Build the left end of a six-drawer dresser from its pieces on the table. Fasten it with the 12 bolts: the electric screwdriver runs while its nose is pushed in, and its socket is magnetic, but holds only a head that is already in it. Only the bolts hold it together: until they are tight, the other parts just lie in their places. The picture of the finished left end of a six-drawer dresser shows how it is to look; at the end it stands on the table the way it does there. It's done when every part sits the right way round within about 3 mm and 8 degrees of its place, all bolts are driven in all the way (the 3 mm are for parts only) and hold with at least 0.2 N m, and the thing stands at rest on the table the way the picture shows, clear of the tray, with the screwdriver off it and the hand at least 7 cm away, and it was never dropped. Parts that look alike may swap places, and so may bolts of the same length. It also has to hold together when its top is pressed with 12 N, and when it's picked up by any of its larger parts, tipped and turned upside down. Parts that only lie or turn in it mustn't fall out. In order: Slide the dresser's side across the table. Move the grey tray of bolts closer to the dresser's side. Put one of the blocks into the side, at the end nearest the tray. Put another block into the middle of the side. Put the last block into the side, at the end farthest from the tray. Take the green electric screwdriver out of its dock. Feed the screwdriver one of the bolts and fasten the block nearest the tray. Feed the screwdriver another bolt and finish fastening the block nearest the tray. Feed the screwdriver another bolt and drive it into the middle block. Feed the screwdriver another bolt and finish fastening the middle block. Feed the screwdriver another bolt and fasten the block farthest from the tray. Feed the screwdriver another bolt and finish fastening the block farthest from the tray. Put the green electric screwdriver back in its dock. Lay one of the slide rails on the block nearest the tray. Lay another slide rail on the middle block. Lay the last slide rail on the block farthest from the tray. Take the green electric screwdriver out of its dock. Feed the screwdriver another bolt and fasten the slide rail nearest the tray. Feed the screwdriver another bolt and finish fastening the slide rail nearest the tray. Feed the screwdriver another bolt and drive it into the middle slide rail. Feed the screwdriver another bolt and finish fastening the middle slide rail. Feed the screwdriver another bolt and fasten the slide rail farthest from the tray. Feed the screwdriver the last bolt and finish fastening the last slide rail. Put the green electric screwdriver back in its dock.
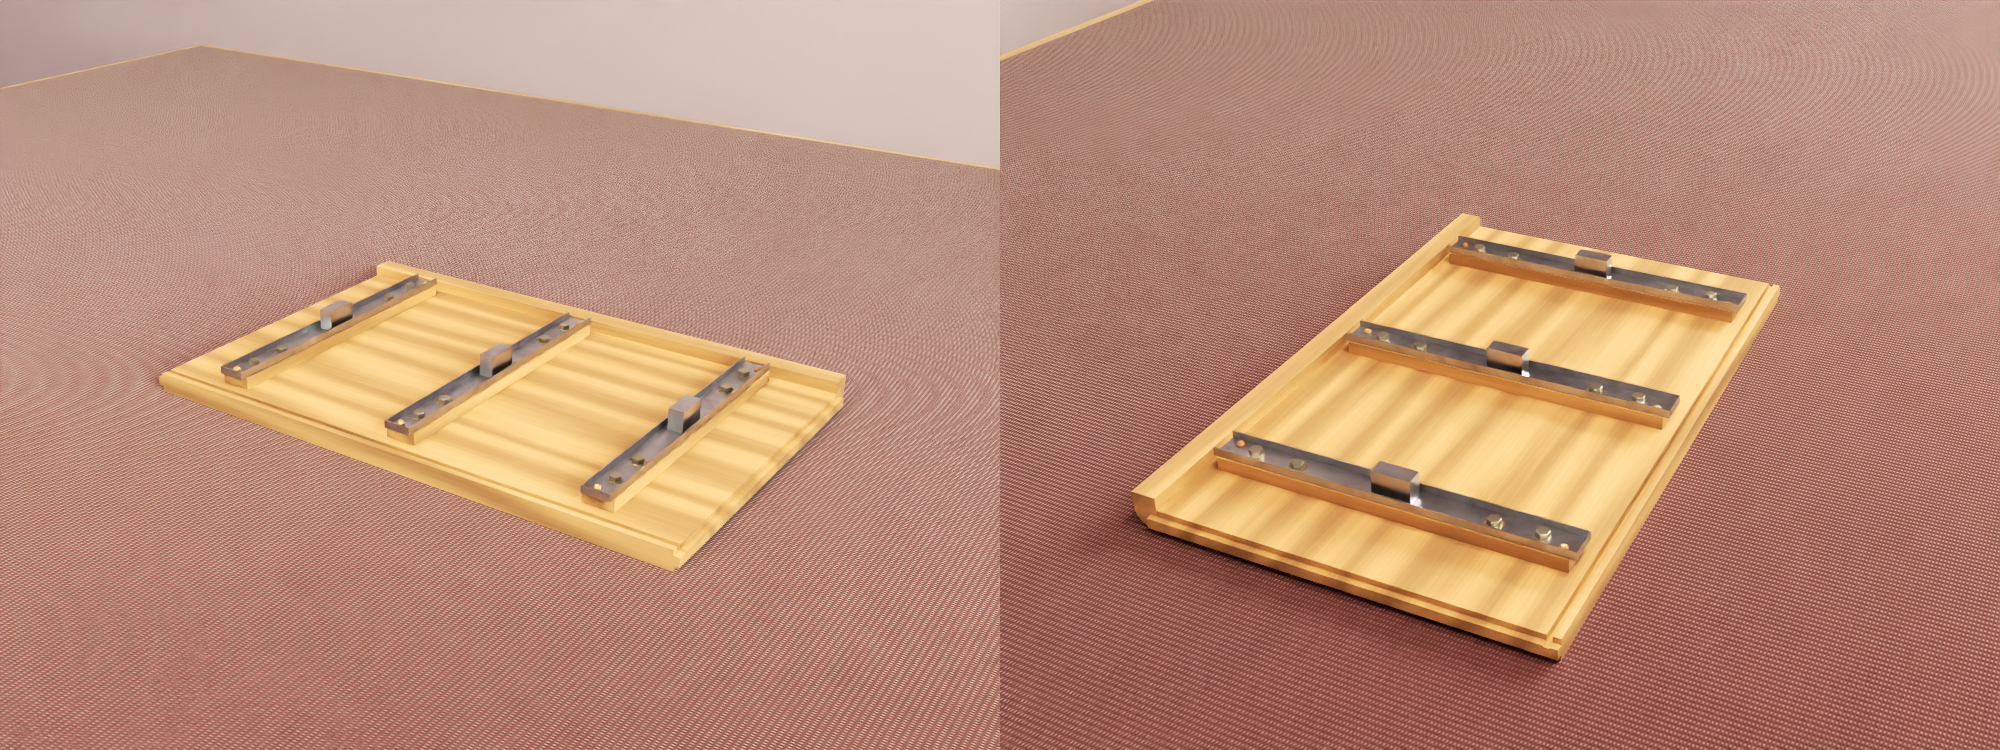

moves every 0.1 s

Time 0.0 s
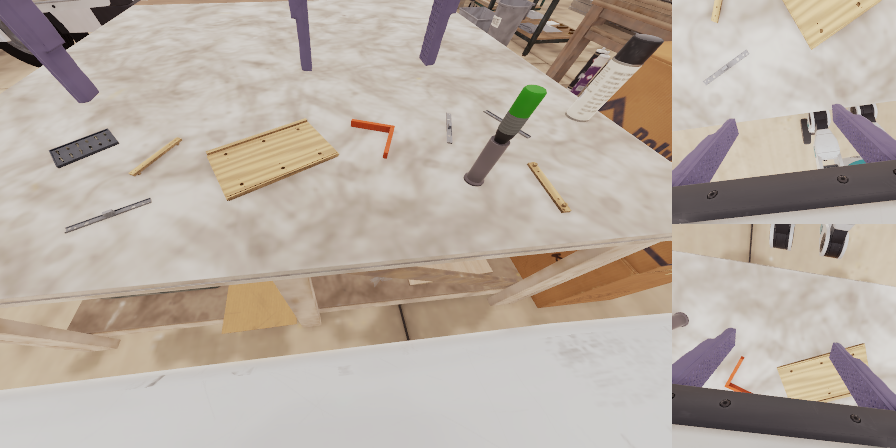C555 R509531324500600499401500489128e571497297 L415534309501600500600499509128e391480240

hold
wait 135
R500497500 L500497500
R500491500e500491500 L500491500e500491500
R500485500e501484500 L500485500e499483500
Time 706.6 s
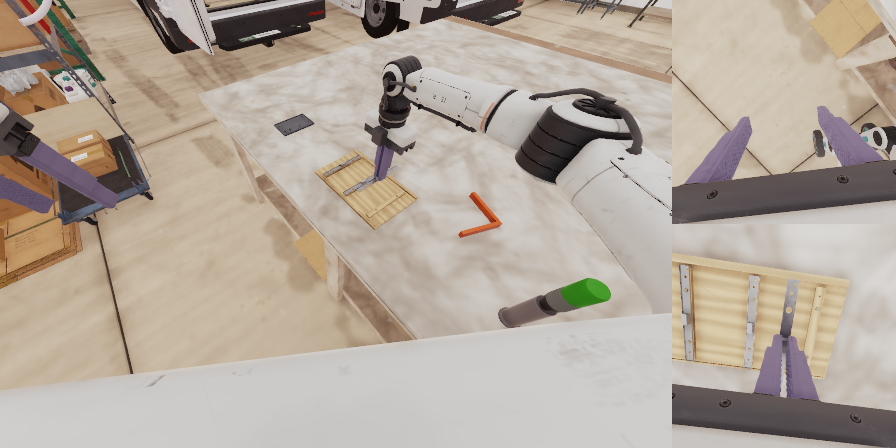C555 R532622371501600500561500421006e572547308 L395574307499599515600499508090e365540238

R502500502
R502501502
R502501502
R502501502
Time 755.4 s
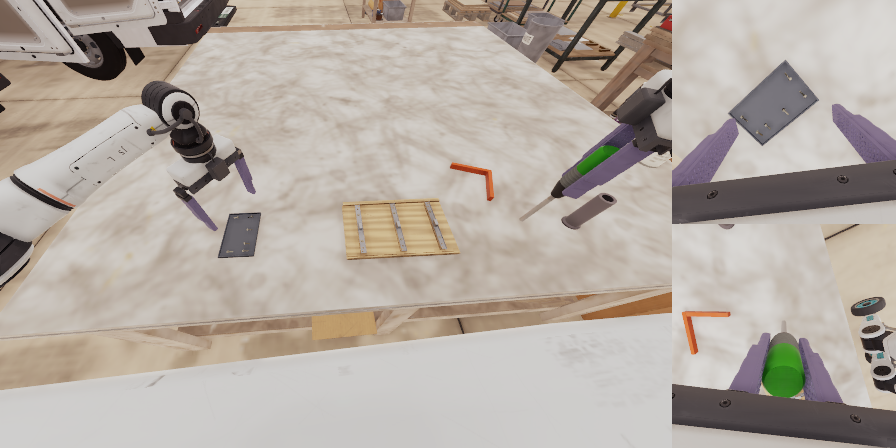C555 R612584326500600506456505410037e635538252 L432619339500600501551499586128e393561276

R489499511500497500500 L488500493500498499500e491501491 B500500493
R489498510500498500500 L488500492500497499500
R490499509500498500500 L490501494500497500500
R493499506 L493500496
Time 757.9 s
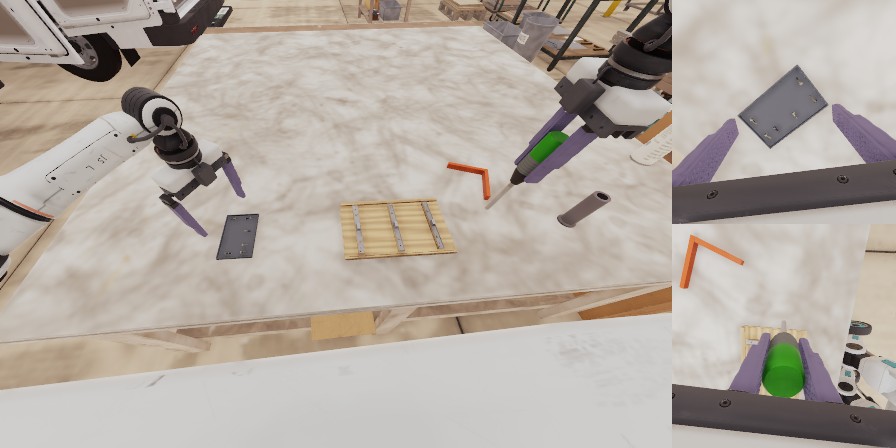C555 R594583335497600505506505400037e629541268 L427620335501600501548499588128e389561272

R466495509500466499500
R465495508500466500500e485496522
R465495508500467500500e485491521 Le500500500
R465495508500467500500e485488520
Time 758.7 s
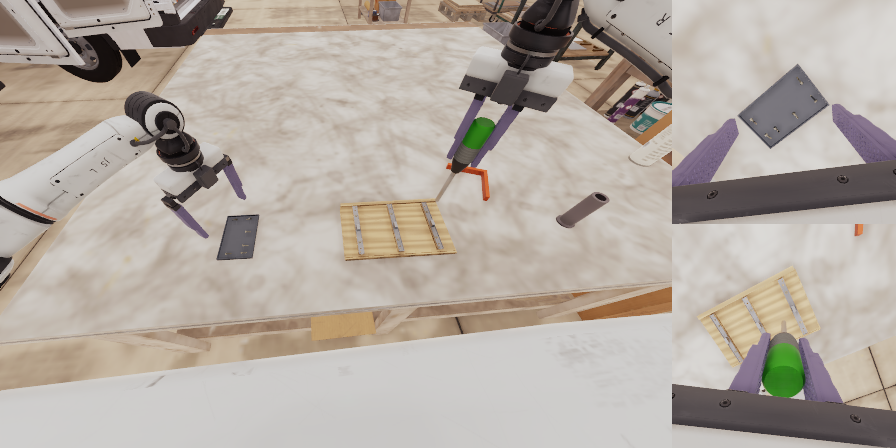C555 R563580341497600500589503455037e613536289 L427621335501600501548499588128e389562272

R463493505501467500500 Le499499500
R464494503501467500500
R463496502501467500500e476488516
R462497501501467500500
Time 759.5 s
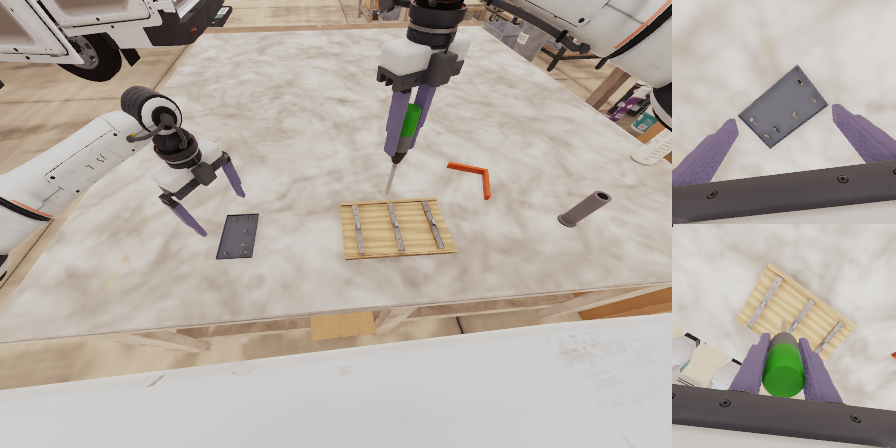C555 R530576343499600499583501555037e590525302 L427619335501600501548499588128e389561272

R462495498501467500500
R462495497501467501500
R463495497501466501500
R463496496501466500500
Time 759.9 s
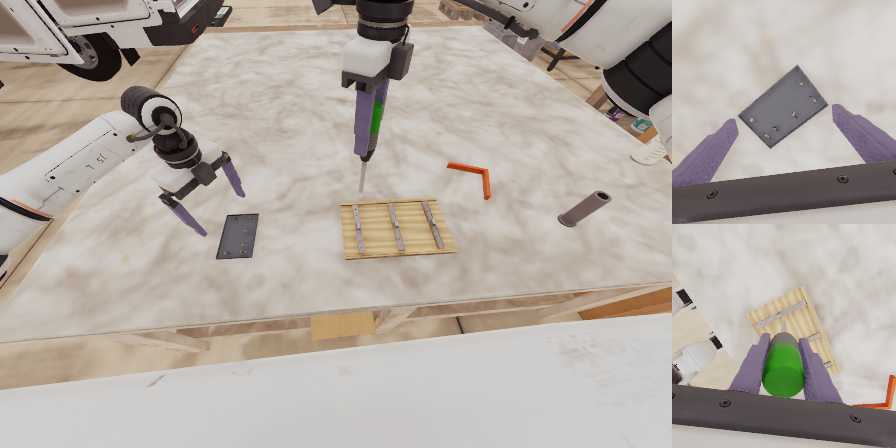C555 R514574342499600500544501590037e576523306 L427619335501600501548499588128e389561272

R462497494501468500500
R466496494501471500500
R473496495501476501500
R482497496500483501500
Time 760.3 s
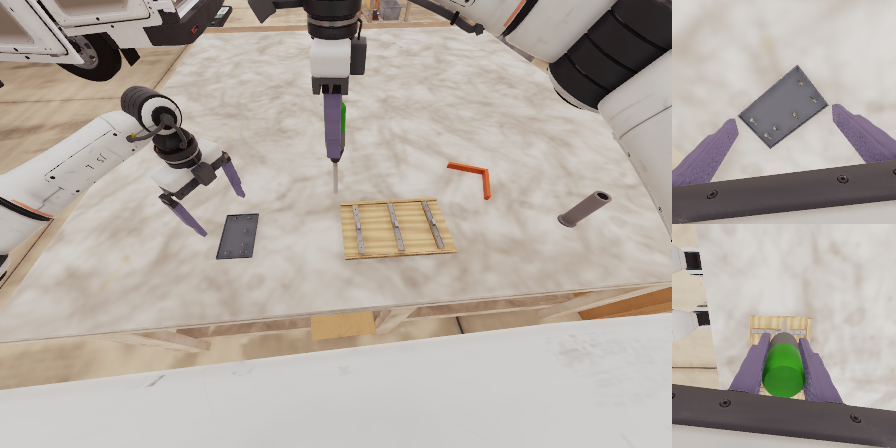C555 R499573340499600500501500600037e564522308 L427619335501600501548499588128e389561272

R489498497500489500500
R495499498
hold
R500499500
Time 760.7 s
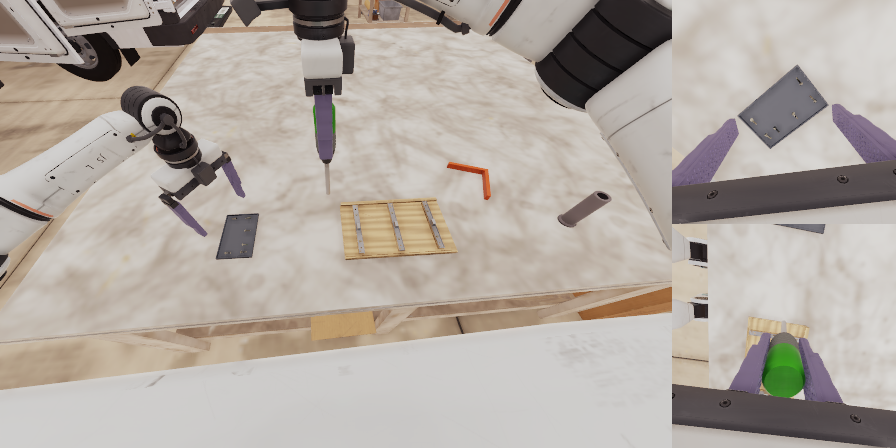C555 R496573339499600500491499600037e561522308 L427619335501600501548499588128e389561272

hold
R500499500
hold
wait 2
R500499500500499500500
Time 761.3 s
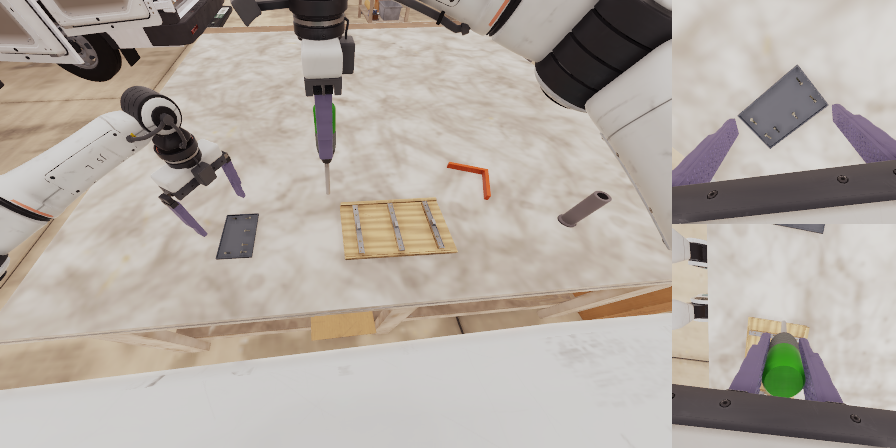C555 R496573339499600500492500600037e561522308 L427619335501600501548499588128e389561272

hold
hold
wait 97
L500500500500500500460
L500500500500498500460
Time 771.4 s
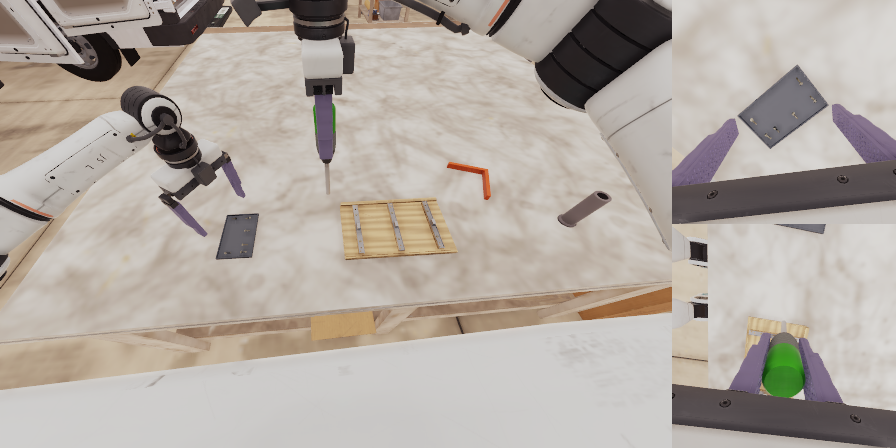C555 R496573339499600500491500600037e561522308 L427619335501600501547499588128e389561272

L501501500500494500460
L502502500500487501500
L502502499500480502460
L502503499501474502460
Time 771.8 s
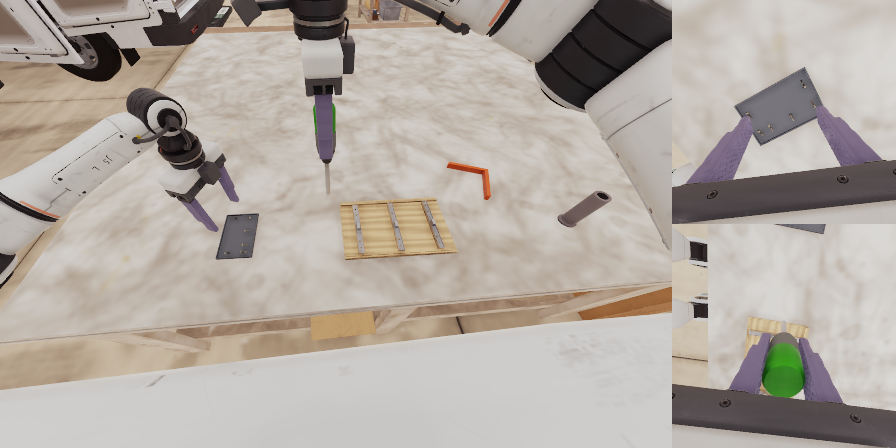C555 R496573339499600500491500600037e561522308 L428620335499600501525499597088e390562273

L503504500501468502460
L504504500500465502460
L504504500499464502460
L504504500499464503460
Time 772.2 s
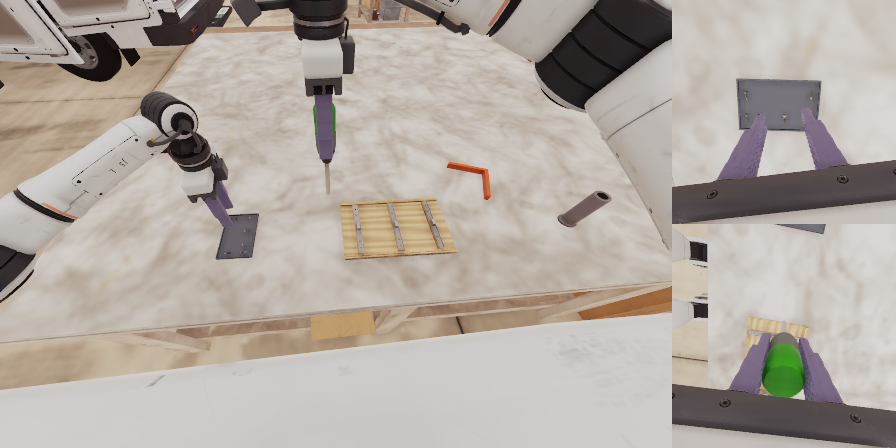C555 R496573339499600500491500600037e561522308 L430622335495600499471500596047e392564274

L504504499499464503462
L504504499499464502500
L505504499499464502500e507500505
L505504500499463502500
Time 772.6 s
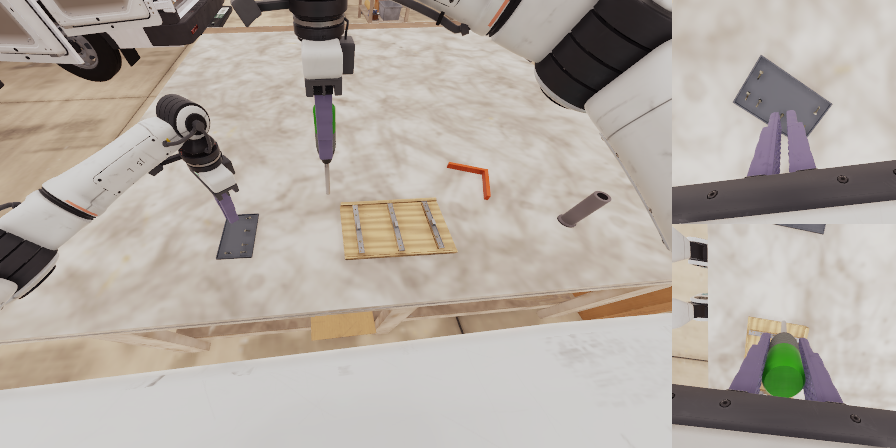C555 R496573339499600500491500600037e561522308 L433624336494600494424499566009e396566277

L506504500498464501500
L505505499498464501500e504498504
L505504498498464501500
L505503499498464501500
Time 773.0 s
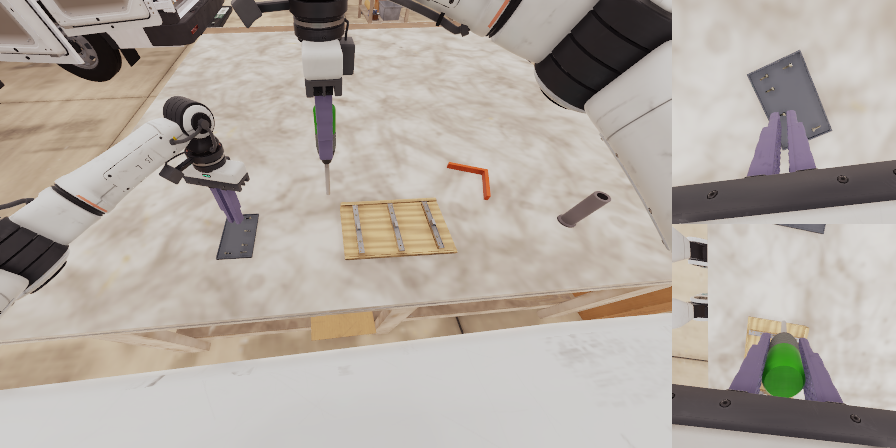C555 R496573339499600500491500600037e561522308 L435626336498599487401500515009e399566278

L507504499498464500500
L506504499498463500500
L506504500498463499500
L507505500498464499500
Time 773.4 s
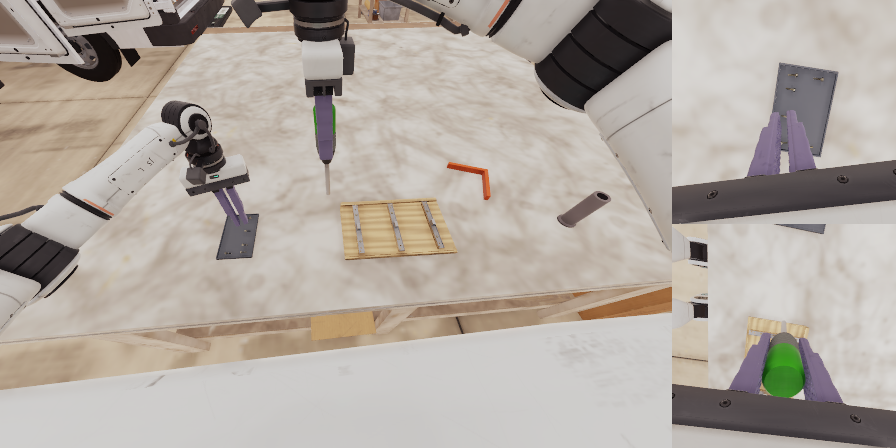C555 R496573339499600500491500600037e561522308 L438628336507599485409500459009e400569278

L506504501498464499500
L506504501498464498500
L506504501498464498500
L507504501498464498500
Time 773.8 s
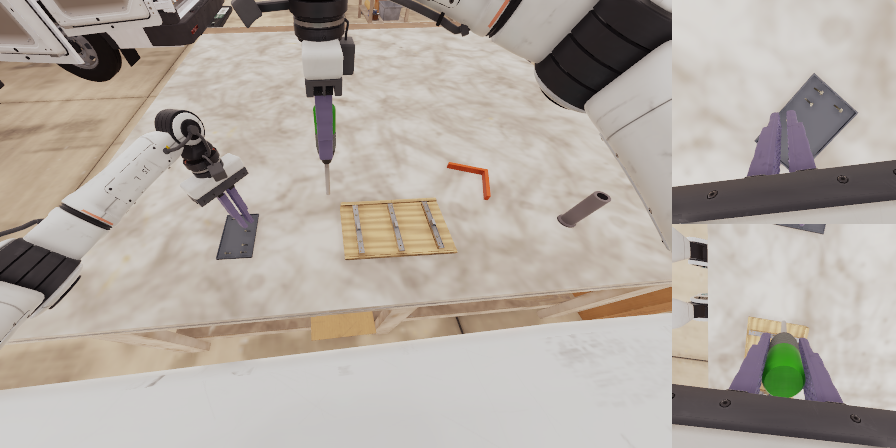C555 R496573339499600500491500600037e561522308 L440630337517598488444500417009e399573275

L506504501499464498500
L505504501499467498500
L504503501499472498500
L503502501500479499500
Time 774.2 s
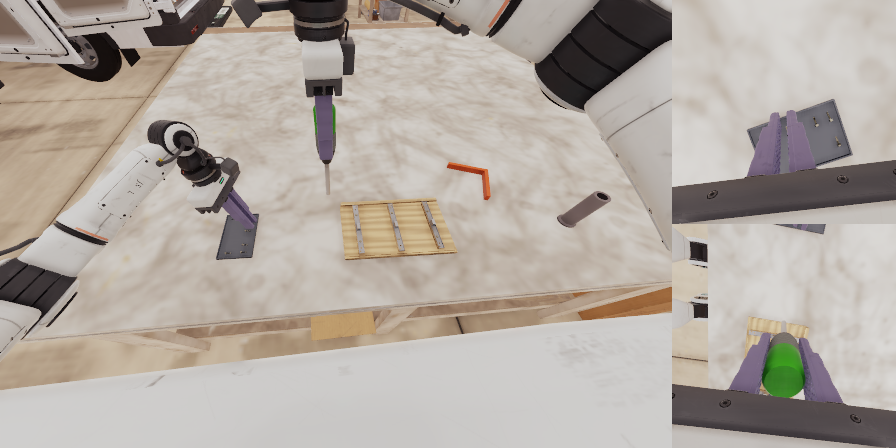C555 R496573339499600500491500600037e561522308 L442632338523597497488500401009e397577270

L502501501500487499500
L501501500500493499500
hold
hold
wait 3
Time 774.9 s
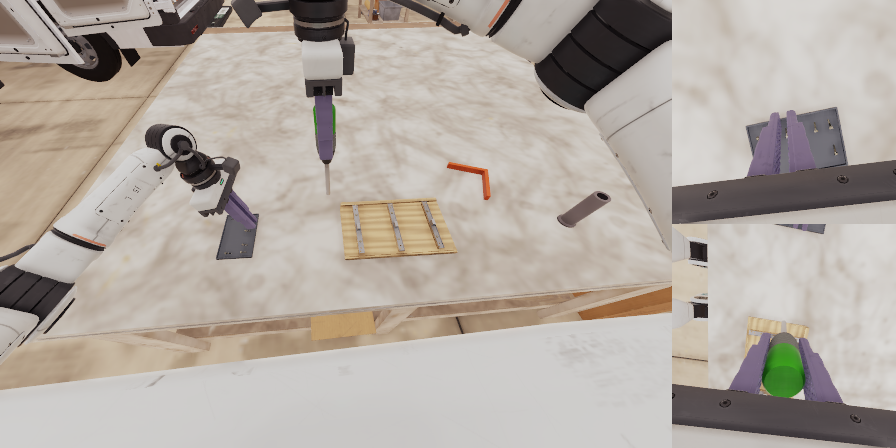C555 R496573339499600500491500600037e561522308 L442632338525597499498500400009e396578268

hold
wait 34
L498503500500499500500
L496507500500498501500
L494511500500497501500
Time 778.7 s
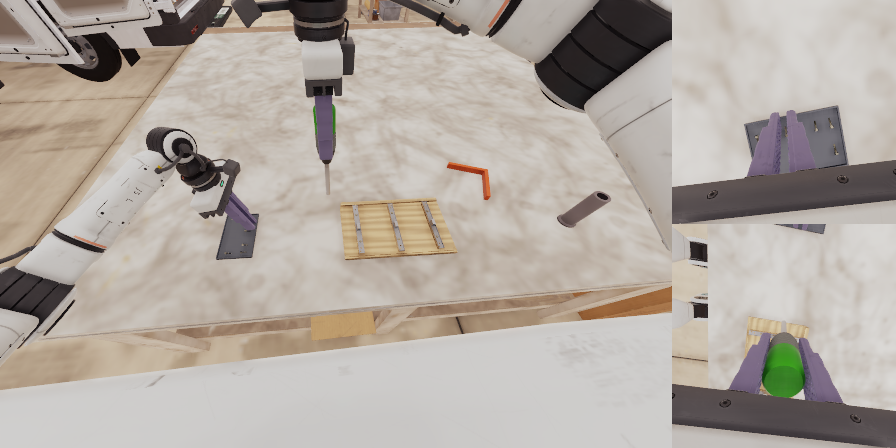C555 R496573339499600500491500600037e561522308 L441634338524597500500500400009e396579268

L492514500500497500500
L493513500500498500500
L496511501500498500500
L499508500
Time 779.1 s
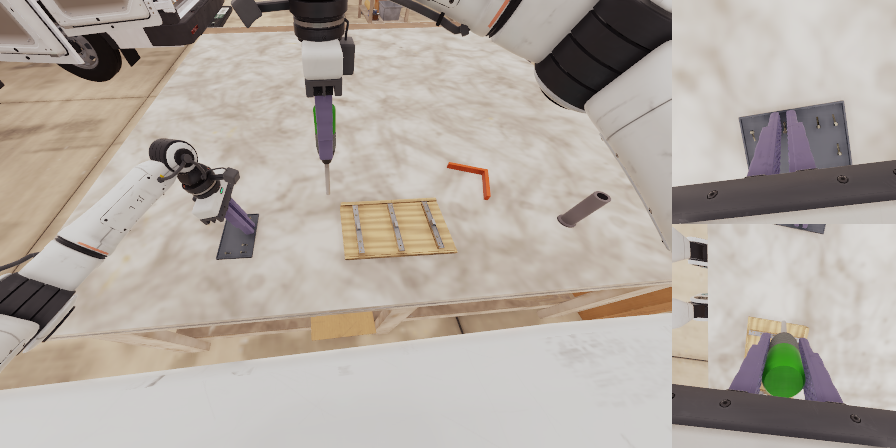C555 R496573339499600500491500600037e561522308 L438640338524597500503499400009e396580266

L500506500
L500503500
L500502500
L500501500500500500503
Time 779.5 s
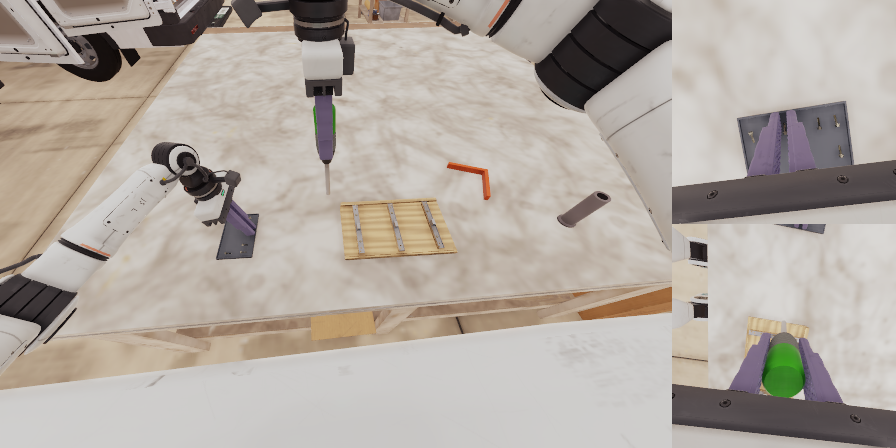C555 R496573339499600500491500600037e561522308 L438641338524597500503500400009e396581266

L500500500500500500503
L500500500500500500503
L500500500500500500497
hold
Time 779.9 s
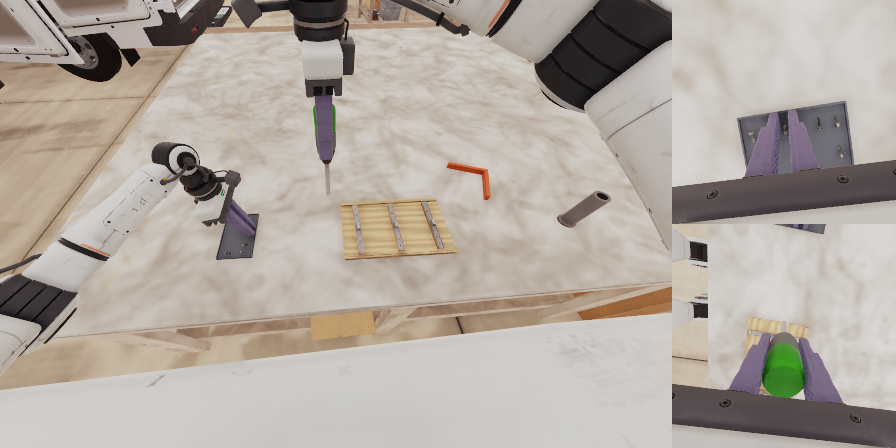C555 R496573339499600500491500600037e561522308 L438641338524597500503499400007e396581266

hold
hold
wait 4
L498500500500500503500
L496500500500500506500
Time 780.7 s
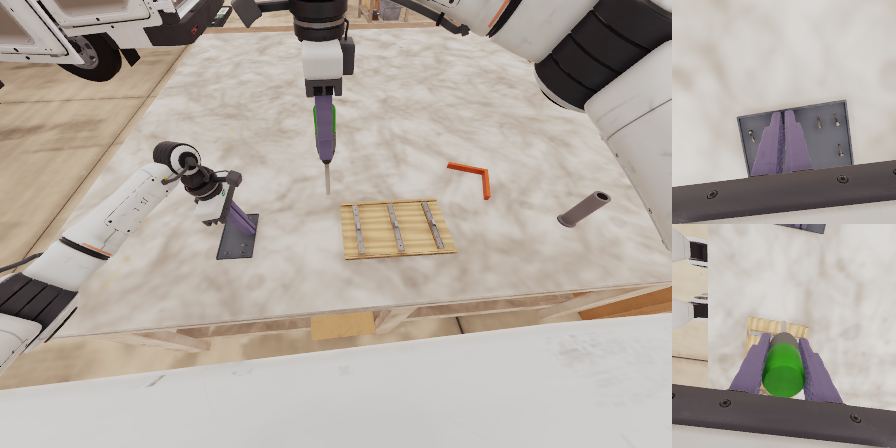C555 R496573339499600500491500600037e561522308 L438641338521598500503500400004e396581266

L497501499499500510500
L498502499499500513500
L500502500499500512500
L500502500500500509500
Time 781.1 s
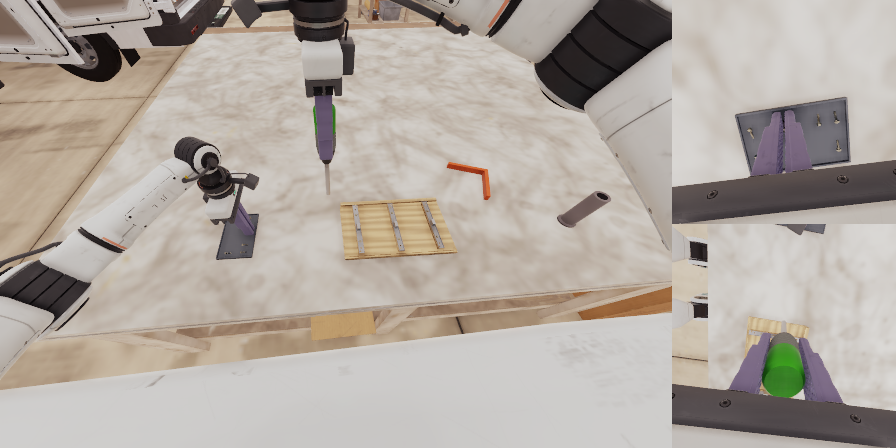C555 R496573339499600500491500600037e561522308 L437642338504600499503499400004e400579270

L500502500500500505500
L500502500500500503500
hold
hold
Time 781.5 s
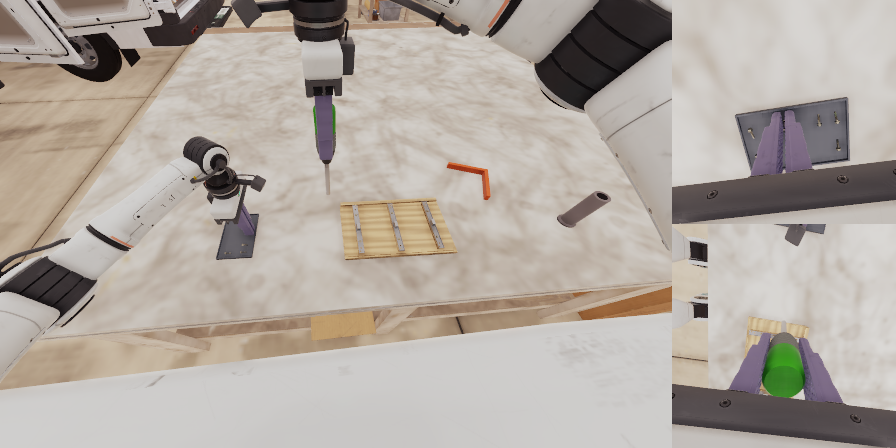C555 R496573340499600500491500600037e561522308 L437642338499600499503499400005e401579272

L500502500500500499495
hold
hold
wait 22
L500499500
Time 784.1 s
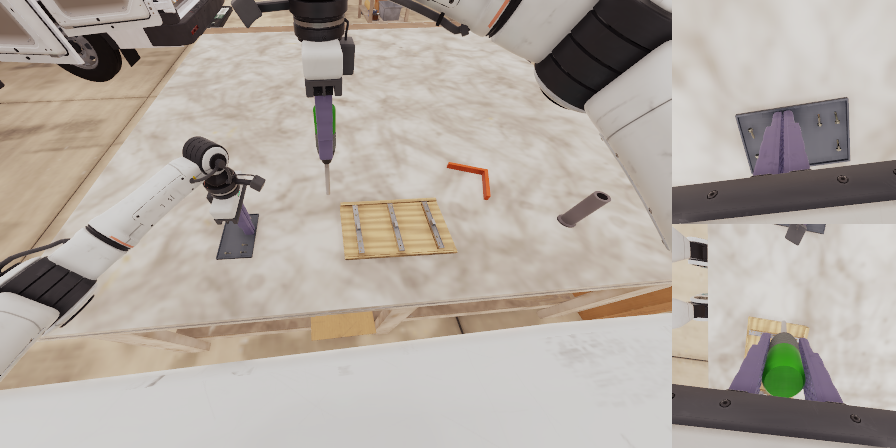C555 R496573339499600500491500600037e561522308 L437642338500600499504499400002e401579271

L500496500
L503491499500503499500
L508488498500507497500
L515486497500513494500
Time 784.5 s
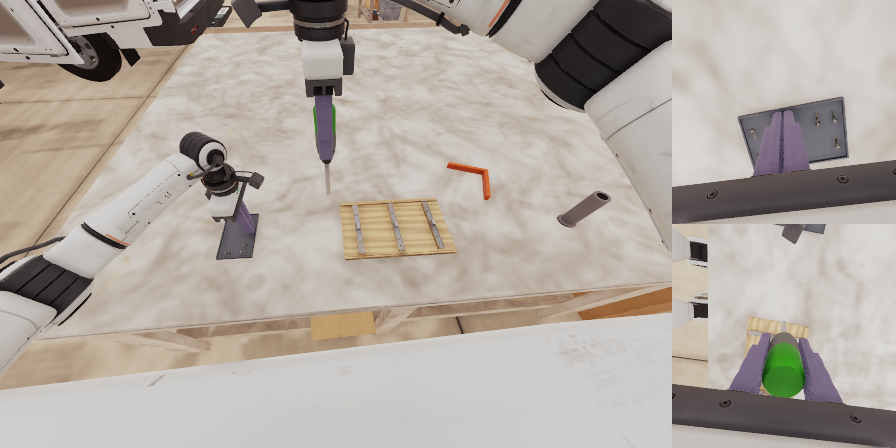C555 R496573339499600500491500600037e561522308 L439638338502600499498499400002e400578272

L522485496501520490500
L530487495503527487500
L536491494504533484500
L539492493507535482500
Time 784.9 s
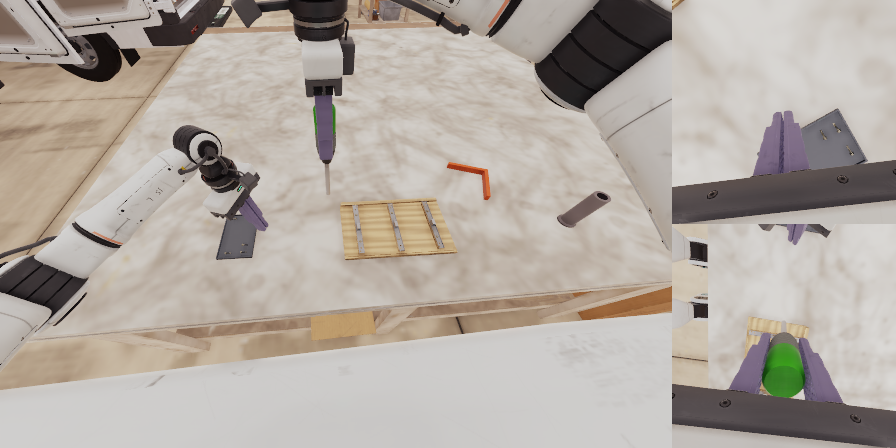C555 R496573339499600500491500600037e561522308 L452633336520598498459507409002e399578271

L540490493510535481500
L539490494513534481500
L539490495516534480500
L537490495519533480500e503514489
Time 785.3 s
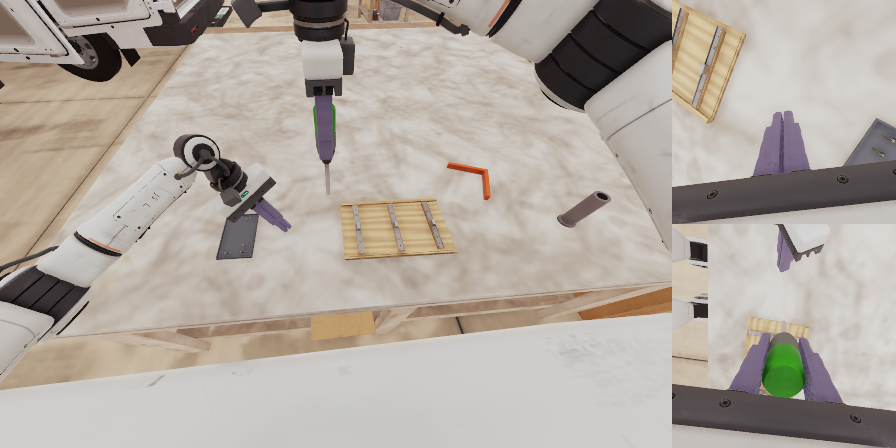C555 R496573339499600500491500600037e561522308 L470628333547588498426539446002e399581268

L535488495523532480500
L533487497526529480500
L530486499528526480500
L526485500531523482500
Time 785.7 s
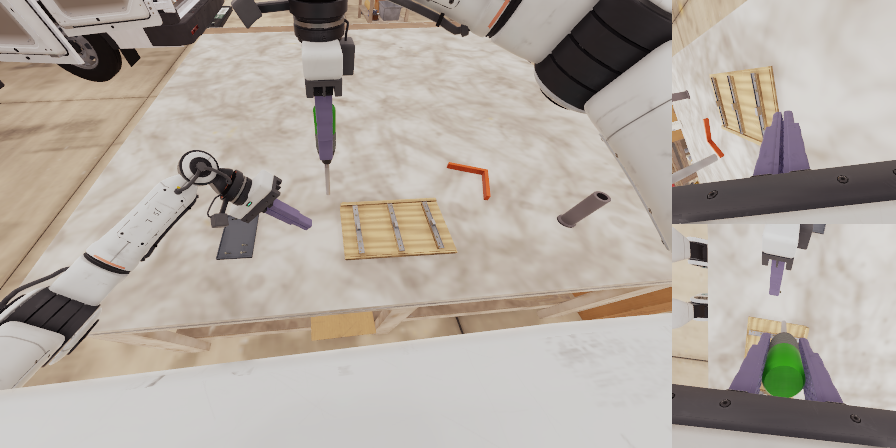C555 R496573339499600500491500600037e561522308 L485622330572570502430572502002e401588263

L523485502533520483500
L519485504535517484500
L515486506536514485500
L509488506537510487500
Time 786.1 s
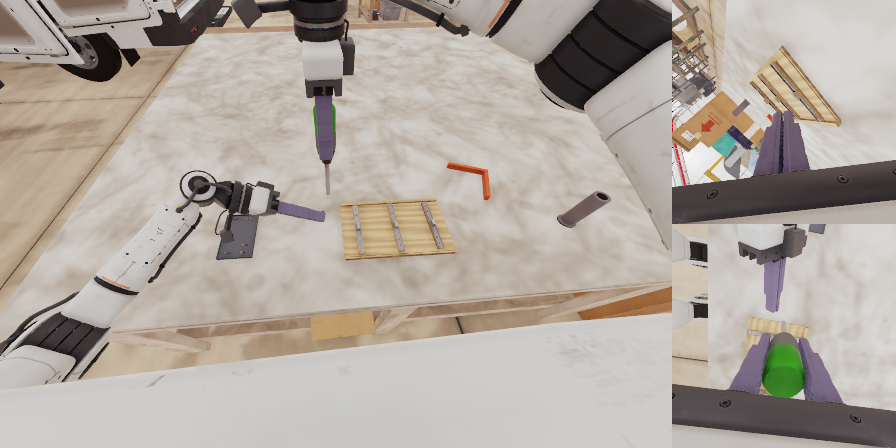C555 R496573339499600500491500600037e561522308 L493615331588546512456570557002e403595256

L504492507538506489500e512521477
L500495508538503491500
L496499509538500493500
L495500510535497495500
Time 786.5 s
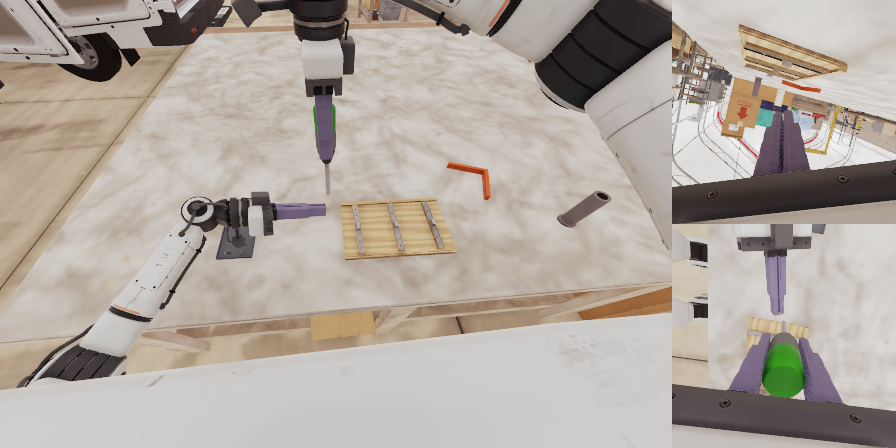C555 R496573339499600500491500600037e561522308 L493613335594521527468531589002e409603246

L496501510529496497500
L499500508521496499500
L502499506513497499500
L503498504507499500500
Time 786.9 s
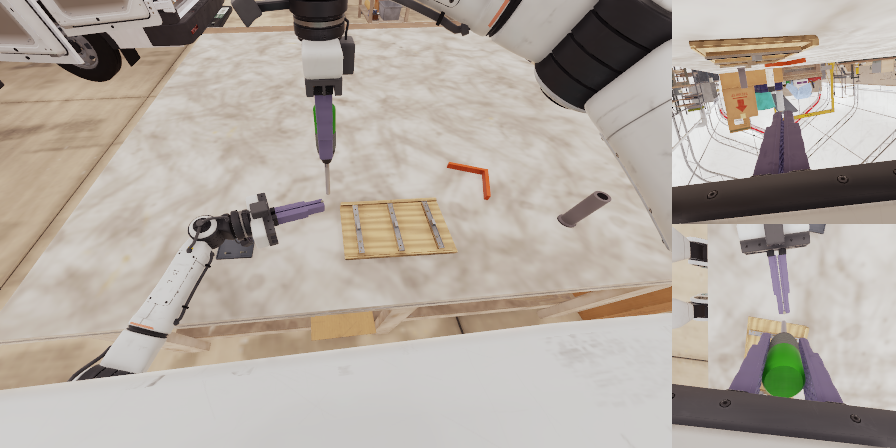C555 R496573339499600500491500600037e561522308 L493613338593507537463501593002e415607241

L503497502
L503497501
hold
hold
